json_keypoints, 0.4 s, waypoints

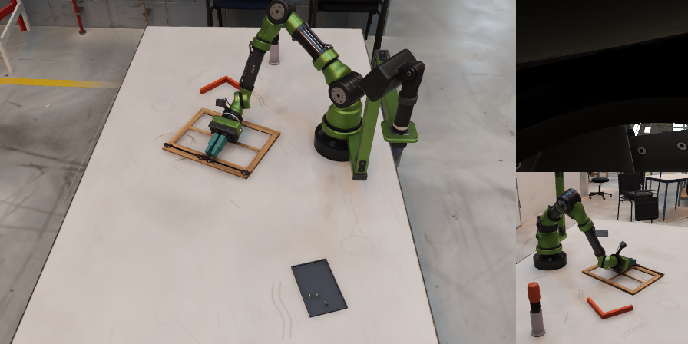R 412 89 35, 40 87 -30, -91 42 1, 11. Camera 219 1229 1043, 3 -72 -69, -100 -4 -1
{"arm": {"points": [364.0, -14.9, 70.9, 425.9, 82.5, 34.5, 397.7, 95.6, 34.7]}}

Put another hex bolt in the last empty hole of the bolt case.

{"arm": {"points": [355.8, -10.1, 87.1, 417.7, 87.3, 50.7, 389.5, 100.3, 50.8]}}
